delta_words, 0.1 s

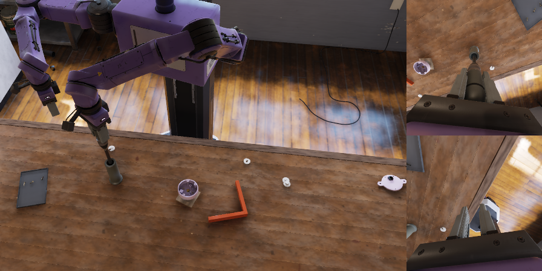R -555 1031 936, 0 100 -1, -48 1 88, 24. L -318 903 717, 1 100 1, -75 0 66, 31. Base. Camera 1923, 0 79 62, 100 0 0

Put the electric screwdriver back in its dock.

R right 0 L down 40 near 1 tipaway 0 close 30 B500500500
